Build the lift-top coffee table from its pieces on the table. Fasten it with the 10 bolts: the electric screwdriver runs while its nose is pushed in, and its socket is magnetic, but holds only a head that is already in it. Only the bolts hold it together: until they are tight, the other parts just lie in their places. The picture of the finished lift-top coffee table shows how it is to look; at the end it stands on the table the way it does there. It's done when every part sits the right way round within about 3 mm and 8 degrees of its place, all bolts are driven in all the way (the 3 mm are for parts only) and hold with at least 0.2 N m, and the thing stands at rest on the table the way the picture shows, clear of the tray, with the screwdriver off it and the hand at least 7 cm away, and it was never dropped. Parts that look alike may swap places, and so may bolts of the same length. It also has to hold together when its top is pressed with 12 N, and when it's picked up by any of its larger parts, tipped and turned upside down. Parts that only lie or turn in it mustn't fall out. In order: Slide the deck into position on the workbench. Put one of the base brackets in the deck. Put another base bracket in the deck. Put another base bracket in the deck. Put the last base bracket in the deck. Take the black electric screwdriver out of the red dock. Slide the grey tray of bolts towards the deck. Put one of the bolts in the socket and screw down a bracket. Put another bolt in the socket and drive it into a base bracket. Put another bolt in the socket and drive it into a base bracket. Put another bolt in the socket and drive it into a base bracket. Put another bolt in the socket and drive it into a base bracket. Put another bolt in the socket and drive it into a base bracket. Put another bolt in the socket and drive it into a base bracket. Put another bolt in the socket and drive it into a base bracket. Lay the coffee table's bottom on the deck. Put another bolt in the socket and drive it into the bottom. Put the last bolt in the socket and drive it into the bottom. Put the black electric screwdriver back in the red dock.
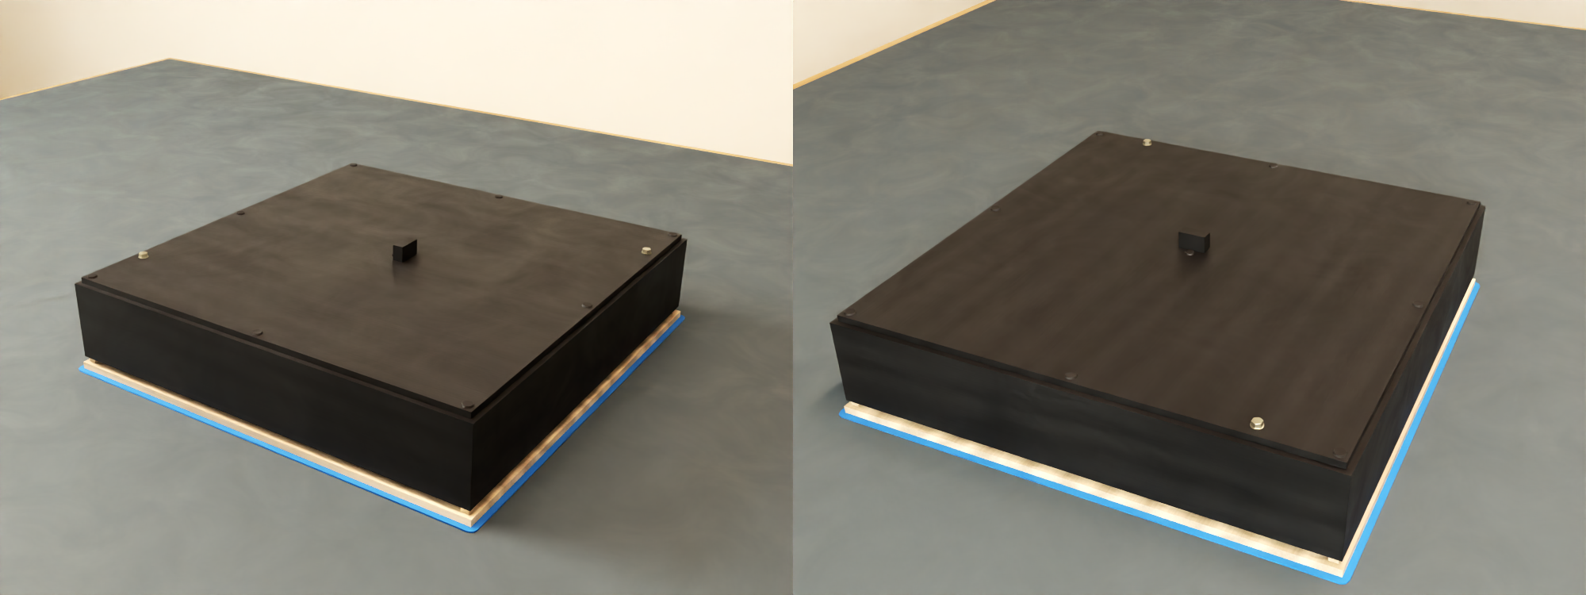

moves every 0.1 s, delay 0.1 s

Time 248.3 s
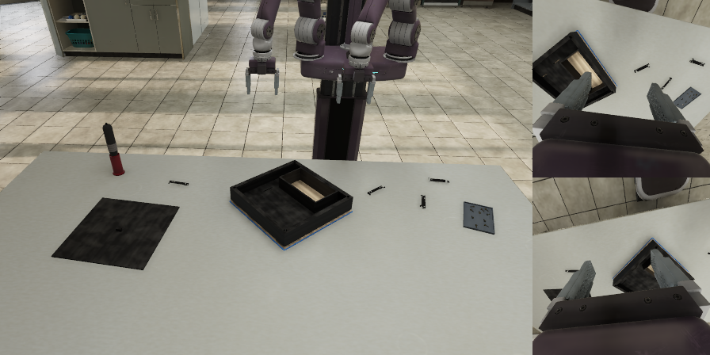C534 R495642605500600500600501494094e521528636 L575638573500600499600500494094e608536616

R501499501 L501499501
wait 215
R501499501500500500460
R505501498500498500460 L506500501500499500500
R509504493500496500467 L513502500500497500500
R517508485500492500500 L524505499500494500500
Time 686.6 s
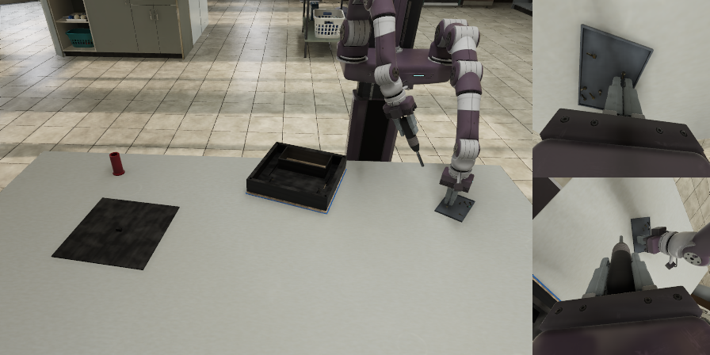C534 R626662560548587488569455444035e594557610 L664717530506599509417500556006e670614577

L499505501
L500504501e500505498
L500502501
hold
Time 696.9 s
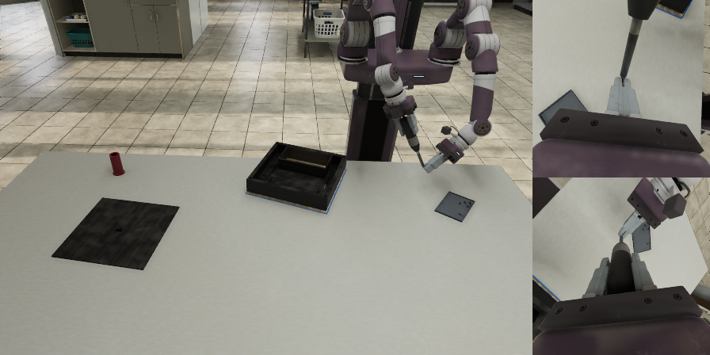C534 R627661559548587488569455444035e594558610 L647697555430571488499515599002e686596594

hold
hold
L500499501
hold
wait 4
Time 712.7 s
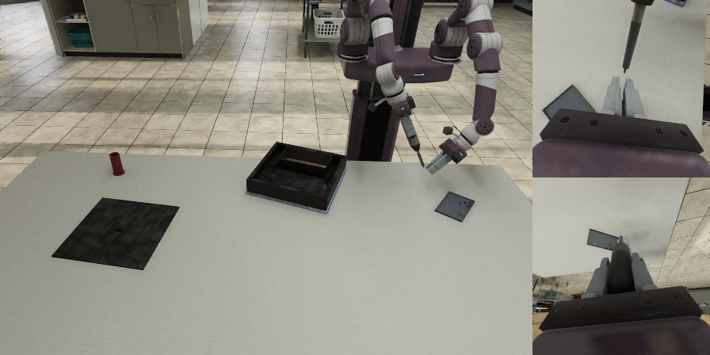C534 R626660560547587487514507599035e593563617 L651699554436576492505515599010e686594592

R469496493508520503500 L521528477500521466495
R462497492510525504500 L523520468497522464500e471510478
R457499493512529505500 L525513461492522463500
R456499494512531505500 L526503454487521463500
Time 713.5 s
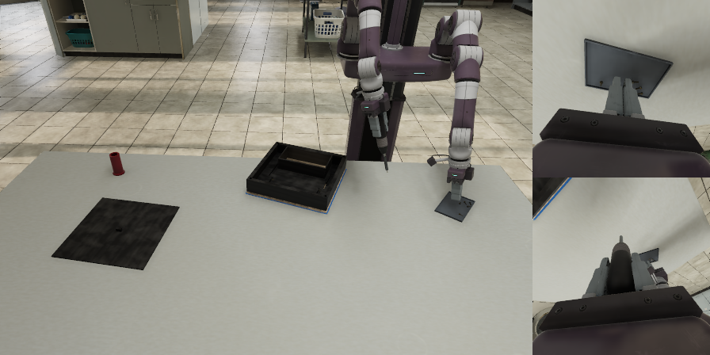C534 R595659554526596487577488562035e583555611 L670709523525595479564500577006e666605582

R457497500509531506500 L506495475485505485500
R458496500508530506500 L503502489492502492500
R459495501508530506500 L502505496496501496500
R461494502507529506500 L501504500
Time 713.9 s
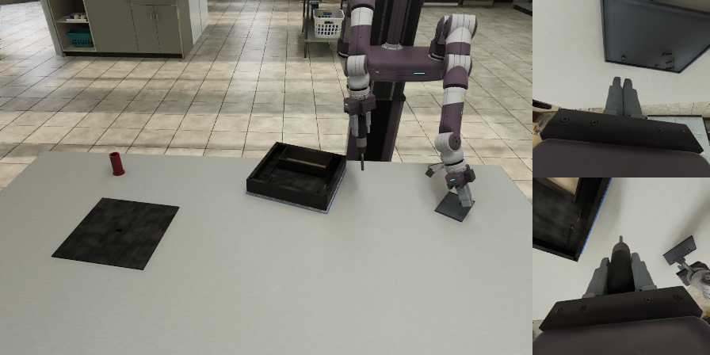C534 R579658554515599491596488527035e580554609 L672708514539584462569500573006e663611584

R462495503506528506500
R465497504506526506500
R469501504505523506500
R478508503503516504500
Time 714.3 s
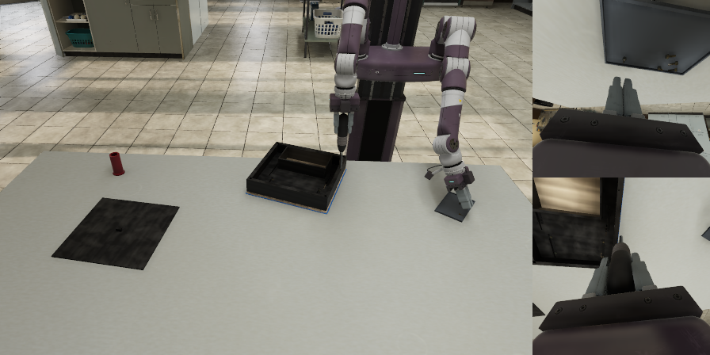C534 R563657554504600497599496487035e575554607 L672709513540583461569500572006e663613585

R488515502501509502500
R496519502501504501500
R499521502
R500517501
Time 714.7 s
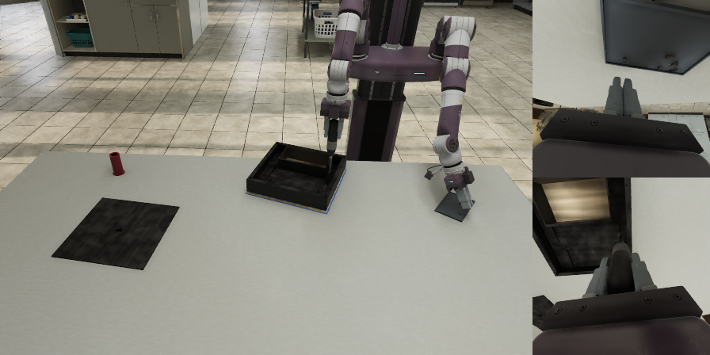C534 R557663555500600500596500471035e572559604 L672709513540583461569500572006e663613585

R501511501
R501505502
hold
hold
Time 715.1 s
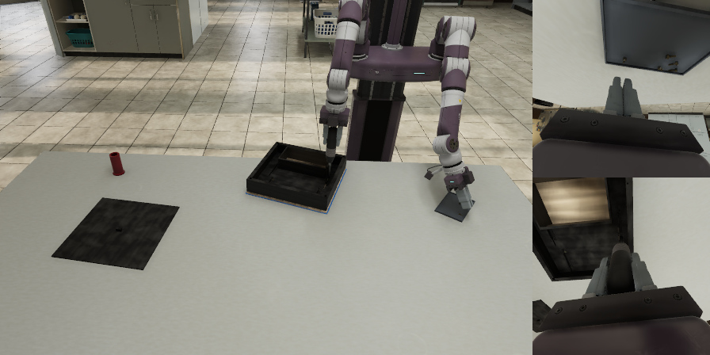C534 R557669555500600501596500471035e571563602 L672709513540583461569500572006e663613585

hold
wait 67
R501499501
R501503501
R502507502 L500500501
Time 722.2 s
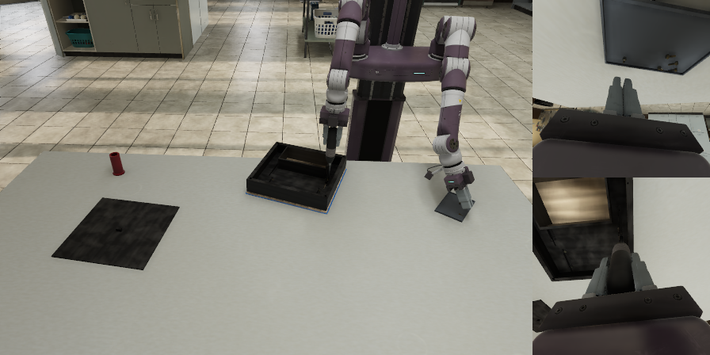C534 R557670555500600500596500471035e571563602 L672709513540583461569500572006e663613585

R502510503 L500504501500499500500
R501510503 L501508501
R501506501 L501511500500499500500
R501502501 L501512500500498500500
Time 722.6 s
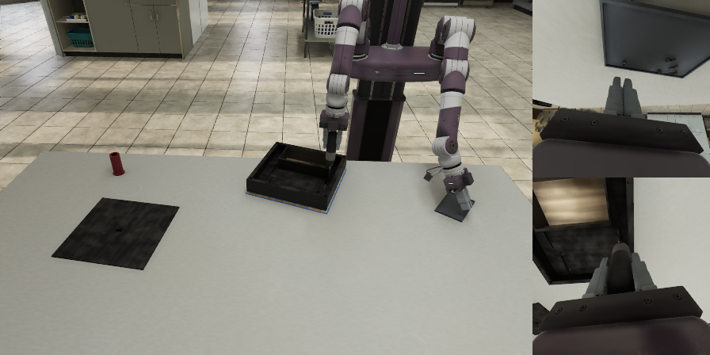C534 R557674555500600500596500471035e571566601 L672711513541583462568500573006e663616585

R501500501 L501511501
R501500502 L501509501
R501500502 L500507501
L500505501
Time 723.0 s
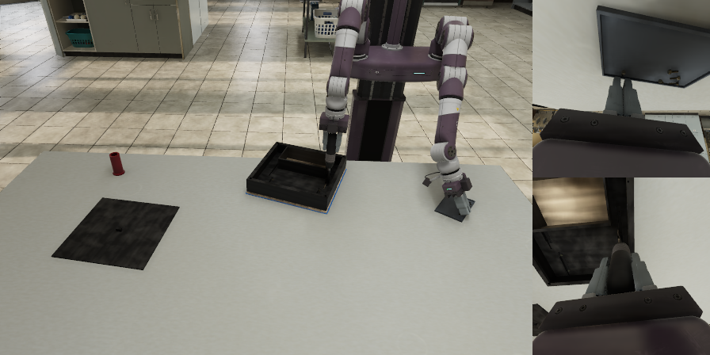C534 R557676555500600500596500471035e571567600 L672716513542583463567500574006e663622585

R500499501 L500503501
L501502501
R501498501
hold
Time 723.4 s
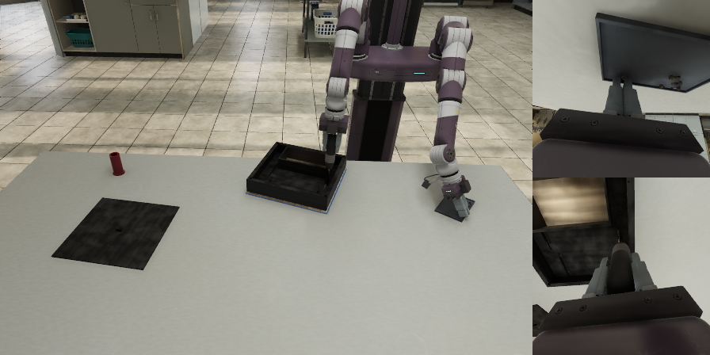C534 R557676555500600500596500471035e571567600 L672718513542583463567500574006e663624585

hold
hold
hold
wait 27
L501501502500500500494
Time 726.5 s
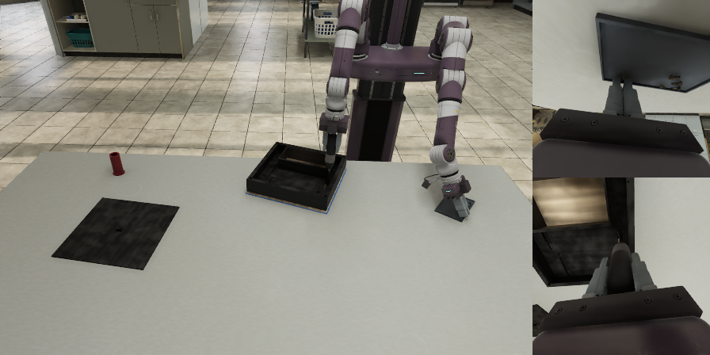C534 R557676555500600500596500471035e571567600 L672718513542583463567500574006e663624585

R501499501 L501500502
R501500501
R501501501
R501501501
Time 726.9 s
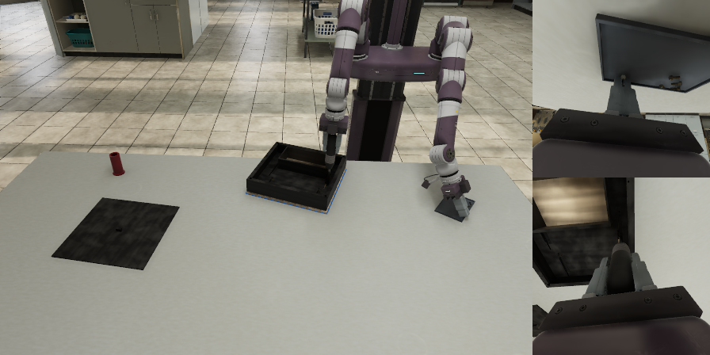C534 R557677555500600500596500471035e571567600 L672718513542583463567500574002e663624585

R501501501 L501498501
R501501501 L501497501
R501503501 L501495501
R501503501 L500493502
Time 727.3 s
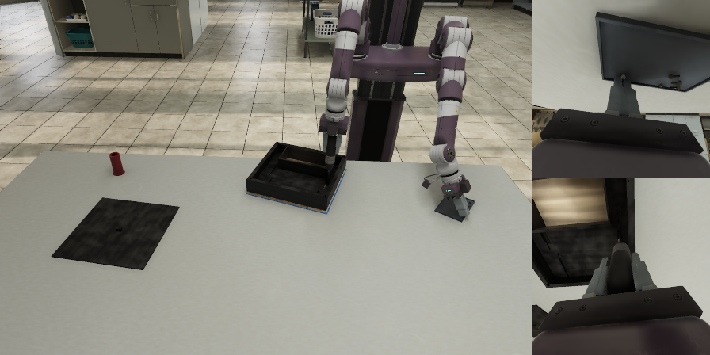C534 R557677555500600501596500471035e571568600 L672717513542583463567500574002e663623585

R501503502 L498494503
L496497505
R500502501 L495499506
R500502501 L494499506
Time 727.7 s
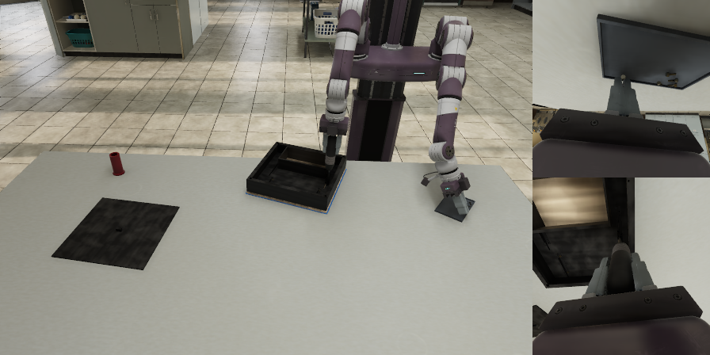C534 R557678555500600500596500471035e571568600 L671716514542583463567500574002e662621585

L494500506
L495501506
R501502501 L497503505
L499503503
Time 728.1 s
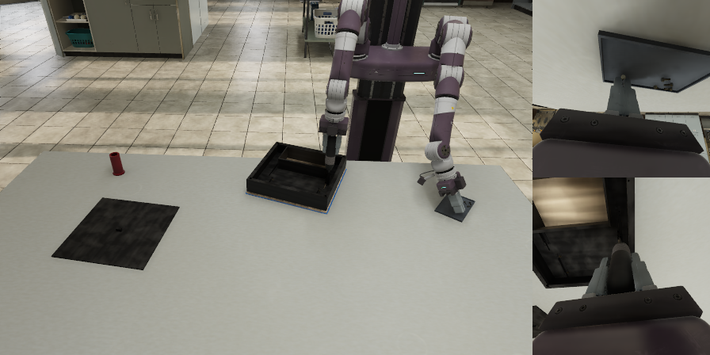C534 R557678555500600501596500471035e570569599 L668716516542583463567500574002e661621586

L500503501
L500502500499500500514
L500500500499500500505
R500502501
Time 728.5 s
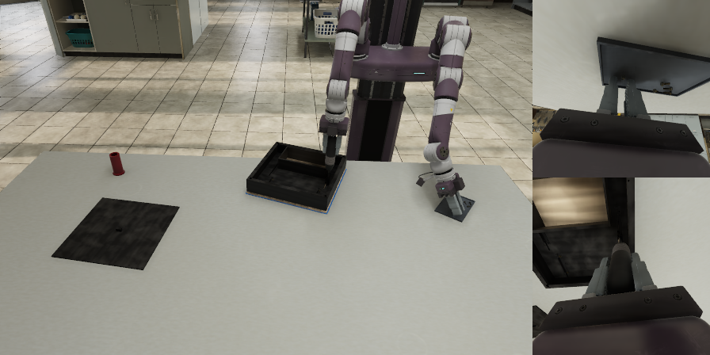C534 R557678555500600501596500471035e571569599 L668718516542583462567500574016e660622586

hold
R501502501 L501500501501500501500
L501500501504500504500
L501501501508500509500
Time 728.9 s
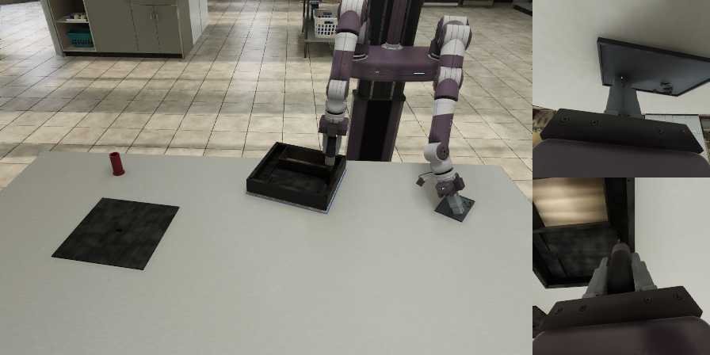C534 R557678555500600501596500471035e570569599 L668718516541583463567500574004e661622586

R501502501 L501501501510500512500
R501503501 L501501501511500513500
L501501501511500513500
L500501501511500513500
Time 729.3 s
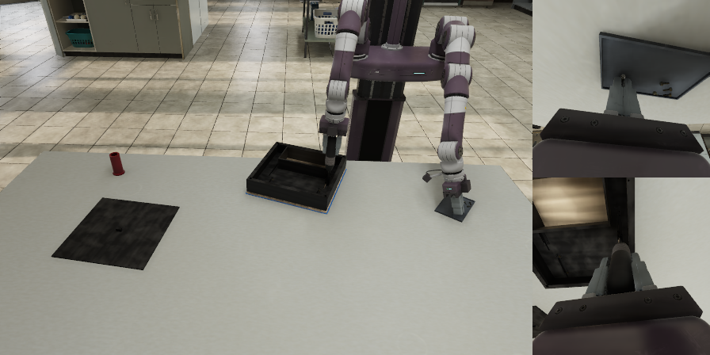C534 R557679555500600501596500471035e571569599 L668718517527593476567500574004e665618581

L499501501512500513500
L499502501511500513500
R501503502 L500501502507500509500
L500500502503500504500
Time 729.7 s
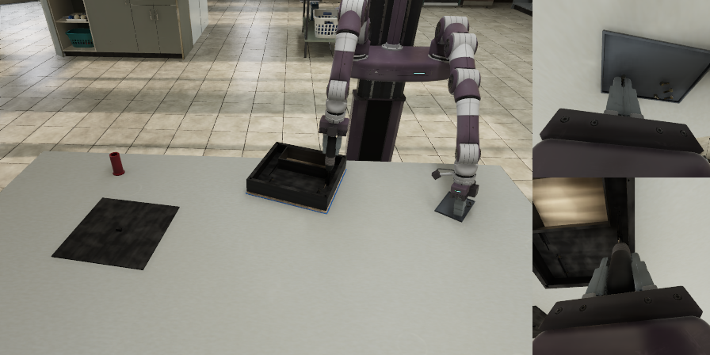C534 R557679555500600501596500471035e571569599 L668719517510599491567500574004e671621577

L500499501501500501500
hold
L500499501
L500499501500500500495
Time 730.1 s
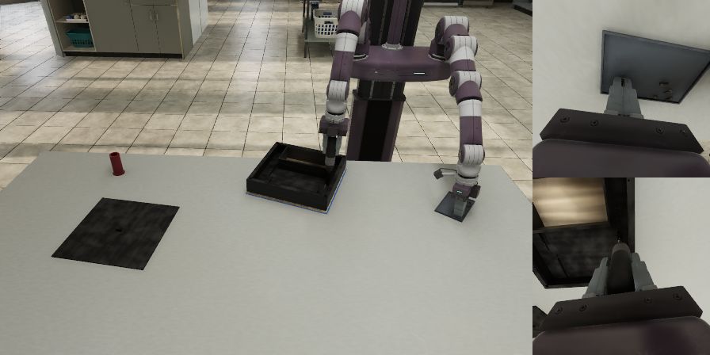C534 R557679555500600501596500471035e571569599 L668719517508599493567500574004e672623577

hold
hold
hold
hold
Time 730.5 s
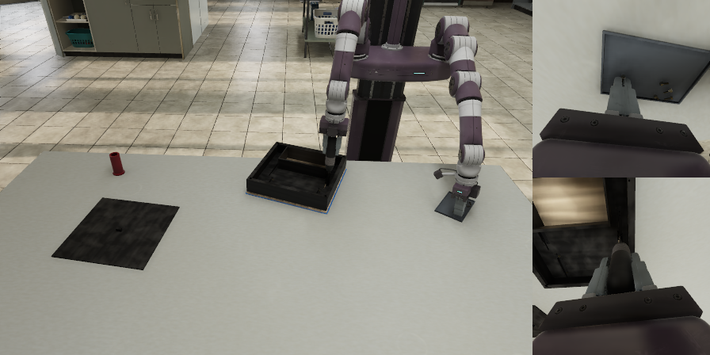C534 R557679555500600501596500472035e571569599 L668719517508599493567500574002e672623577

L501498501
L501496501
L500492501
L500488501
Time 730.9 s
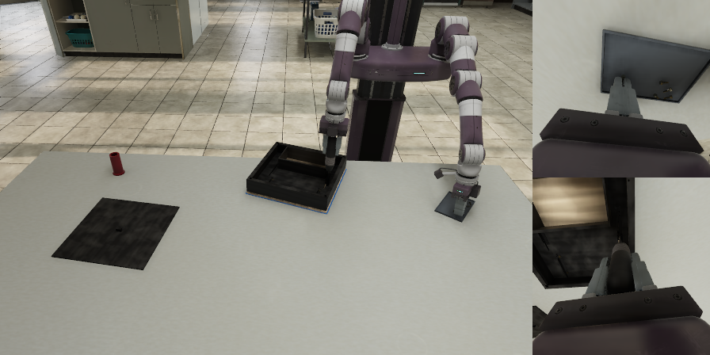C534 R557679555500600501596501471035e571569599 L668718517508599493567500574002e672622577

L500484501
L500480502500500500500
L500479501
L500481501
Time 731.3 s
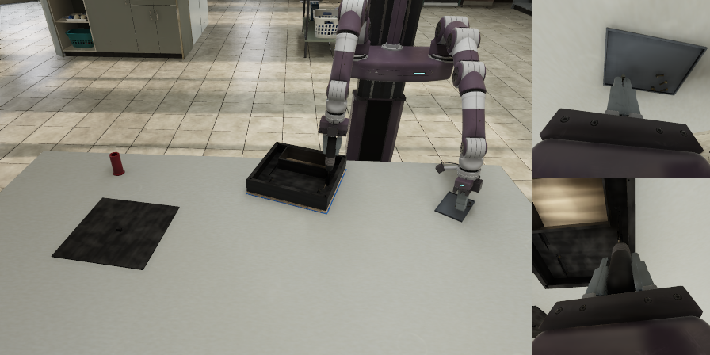C534 R557679555500600501596500471035e571569599 L668712517508599492567501574002e672614576

L501487501
hold
R501501501
R501498501
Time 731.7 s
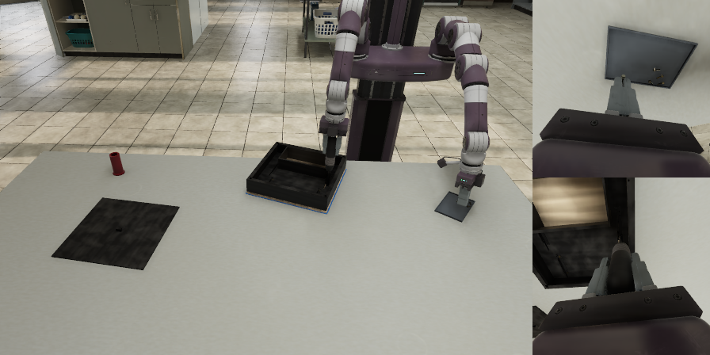C534 R557679555500600500596500471035e571569599 L668708517508599493567500574002e672608575

R501494501
R500490501
R500482501
R501474501
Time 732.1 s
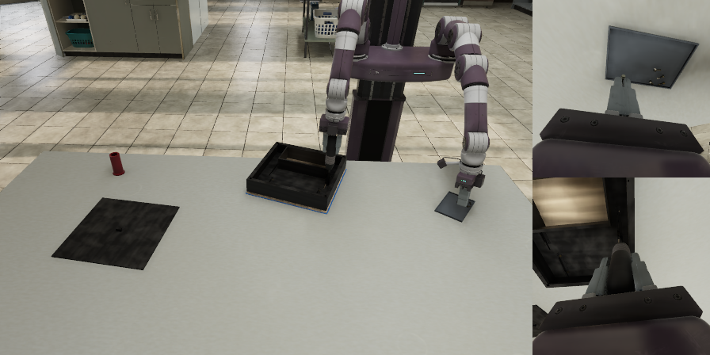C534 R557677555500600500596500471035e571568600 L668708516508599493567500574002e672608575

R501466502
R501460501
R500463500
R500471500
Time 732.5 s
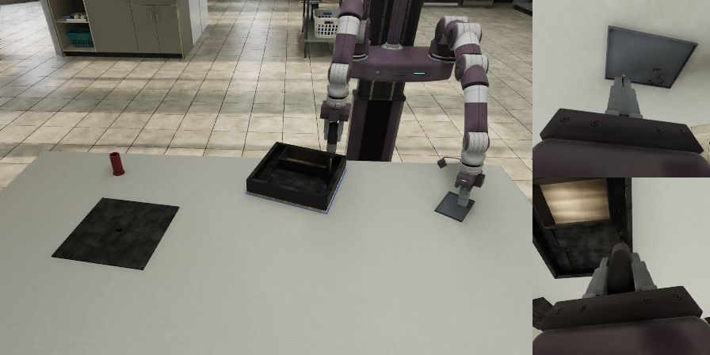C534 R557661555500600500596500471035e572557605 L668708517508599493567500574002e672608575

R500483501
L500499501
hold
hold
hold
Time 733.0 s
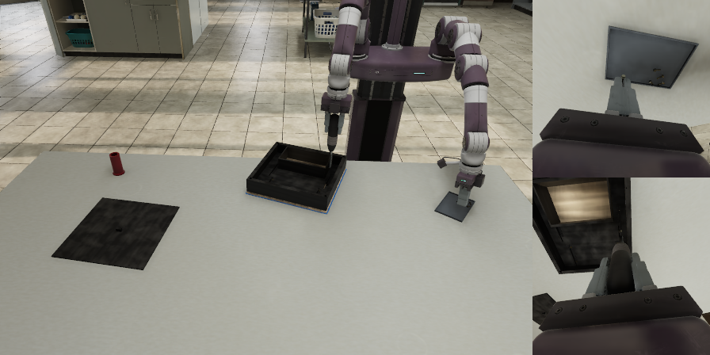C534 R557658555500600500596500471035e573555606 L668708516508599493567500574002e672608575

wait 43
R501498501 L500499502
R506498501499501500500 L498501509500497504500
R512499500498502498500 L494503517501494509500
R526501499496505495500 L488505530502490516500
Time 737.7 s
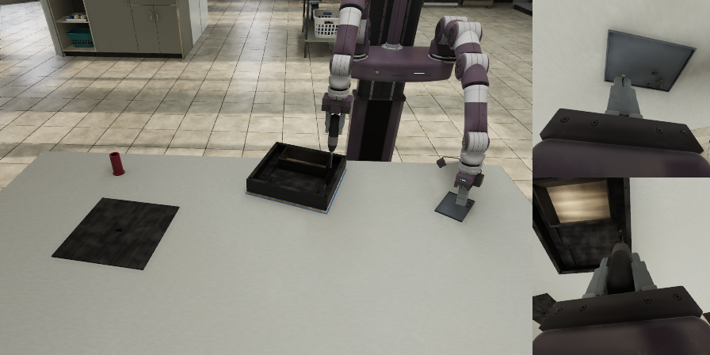C534 R558658555500600500595500470035e573555606 L667708518505600493565502576002e672607575

R537502497495507493500 L482505540504486523500
R546504498495508491500 L479501549506481529500
R551503499496508490500 L477496552507478533500
R555502501497508488500 L477489550508476534500
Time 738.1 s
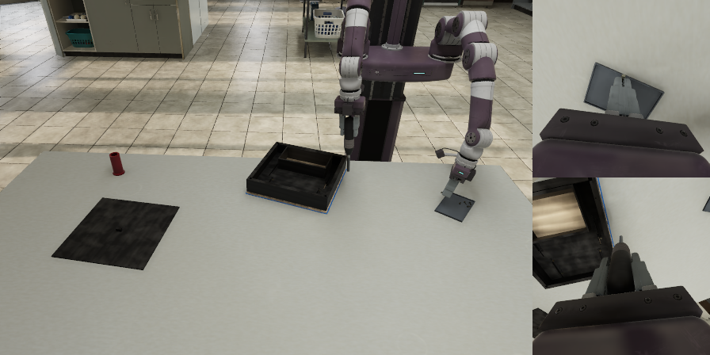C534 R574660554510599493591488461034e577554607 L659710535473596496543515589002e677599577

R556500502497508487500 L480484543508477534500
R555500504497507487500 L485484533506480530500
R554500506499506487500 L490487523504484523500
R554500507500505487500e515507506 L493493514503490515500
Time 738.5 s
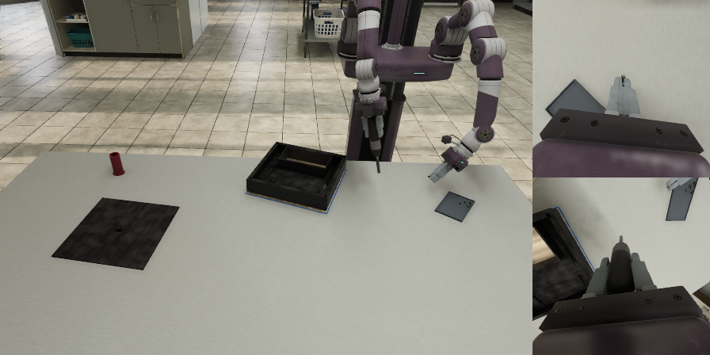C534 R599661555527595487582470452035e586555608 L652704552435576490504516599002e688597585

R553498509501505487500 L496499507502496508500
R550497511502504487500 L498501503501499504500
R547495512503504487500
R535496510502503490500
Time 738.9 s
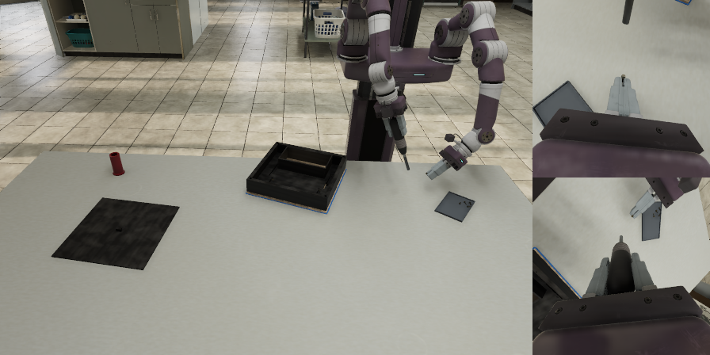C534 R618662558541590487574459446034e590556610 L651704554430571489499514599002e690599586

R522496506501501494500
R510497504501500497500
L499499501
R500498501500500499500
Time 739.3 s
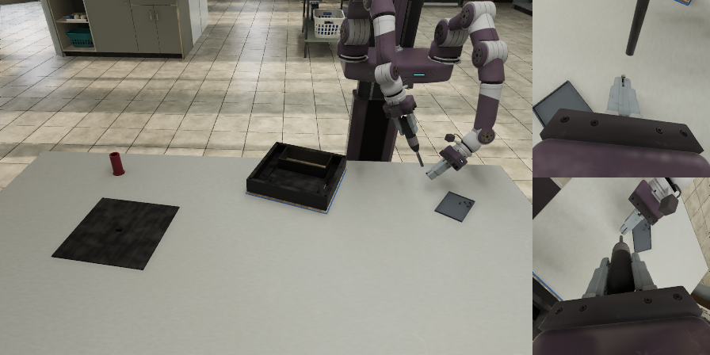C534 R626661560547588488570455444035e593557611 L651704554430571489499515599002e690599586

hold
hold
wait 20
L497496502
L495492503
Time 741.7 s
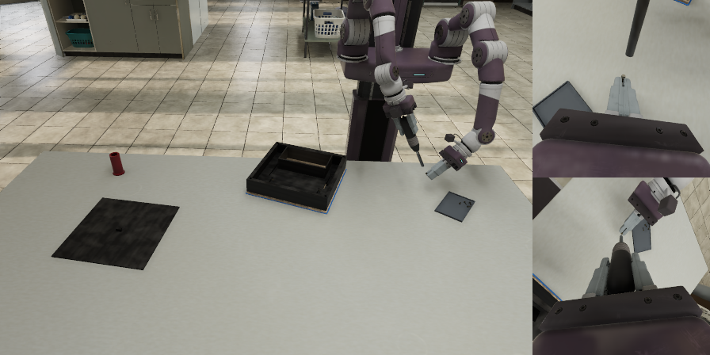C534 R626661560547587488569455444035e593558611 L651704554430571489499515599002e690599586

L492488503
L491487504
L492488503
L494491503500500500500
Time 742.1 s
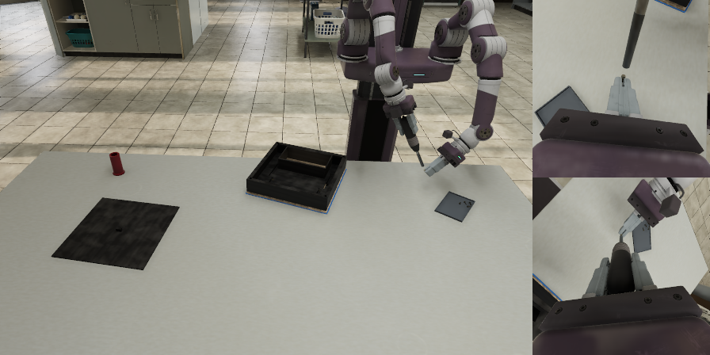C534 R626661560547587488569455444035e593558611 L648700555430571489499515599002e687595587

L496493502
L498495502
hold
hold
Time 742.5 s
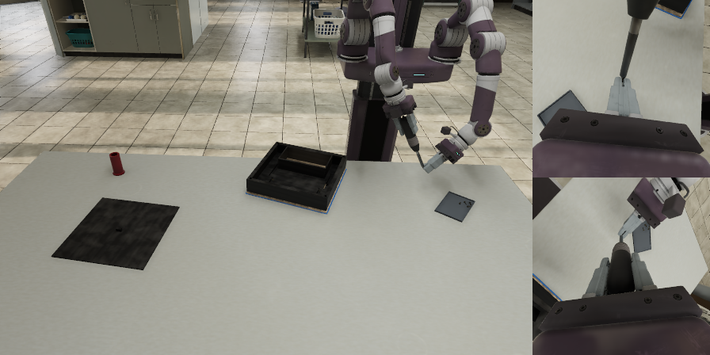C534 R626661560547587488569455444035e593558611 L646698555430571489499515599002e686592587

hold
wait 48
R500499502498498500500
R500499502495491501500
R499498502492486501500
